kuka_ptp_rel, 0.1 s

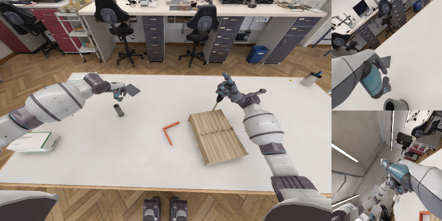R joints 31 36 -6 86 145 -84 7, 575 -262 311, -58 76 28, 81 56 17, 0, tips 86 116 98, 31 45 90, 7 37 75. L joints 59 60 -54 105 48 -54 32, 711 324 114, 0 0 -100, -98 21 0, 1, tips 24 -43 133, 27 -74 135, 8 -54 93. Torso joints 512. Base. Camera 166 1 714, 59 1 -81, 2 -100 0

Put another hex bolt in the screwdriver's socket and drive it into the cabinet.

; hold
